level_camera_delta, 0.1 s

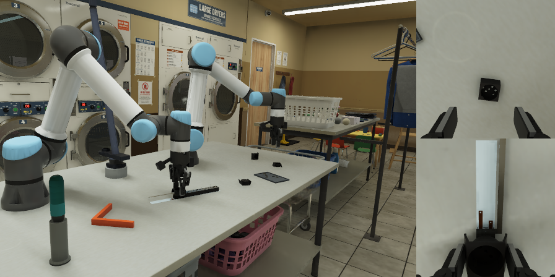R -98 395 1151, -1 100 0, -56 0 83, 45. L 386 300 1688, 1 100 0, -16 0 99, 62. Camera 1196, 1 17 99, 100 -4 0

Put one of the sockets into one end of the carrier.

R500500500500500500515 L500500500
